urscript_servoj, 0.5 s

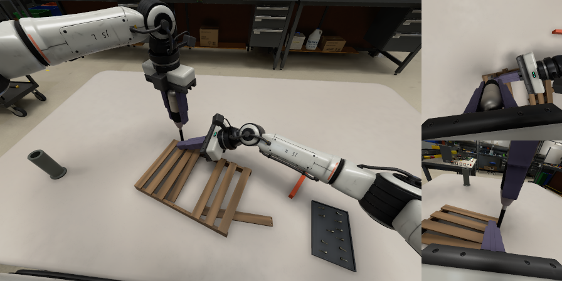R joints 58 16 -77 75 -80 31 -48, 526 155 46, 16 87 -47, 98 -18 1, 0. L joints 98 29 -93 79 -84 90 26, 547 154 159, 4 -2 -100, -40 -92 0, 36. Torso joints 300. Base. Head 6 48. Camera 149 8 507, 66 7 -74, 11 -99 0
servoj([1.0083, 0.2844, -1.3525, 1.3177, -1.3965, 0.5423, -0.8298]) # right
rq_move(255) # right
servoj([1.7177, 0.5107, -1.6298, 1.3825, -1.4709, 1.5659, 0.4613]) # left
rq_move(183) # left
set_torso([0.300])
set_base([0.000, 0.000, 0.0000])
set_head([0.1112, 0.8381])

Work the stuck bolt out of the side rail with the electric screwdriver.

servoj([1.0117, 0.2791, -1.3755, 1.3029, -1.4155, 0.5506, -0.8096]) # right
servoj([1.7207, 0.5404, -1.6265, 1.4310, -1.4813, 1.5476, 0.4798]) # left
rq_move(254) # left
set_base([0.000, 0.000, -0.0003])
